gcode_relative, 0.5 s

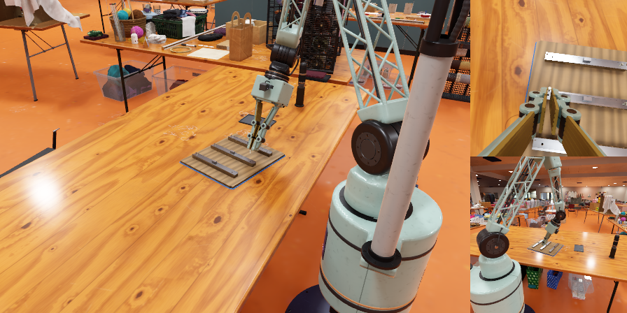R 476 -159 85, 10 46 -88, 97 -25 -2, 6. Base. Camera -7 943 728, 39 -77 -50, -89 -46 1

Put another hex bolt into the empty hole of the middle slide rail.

G91 G1 X0.2 Y-1.0 Z-12.3 A-0.4 B-0.5 C0.0 S0.0
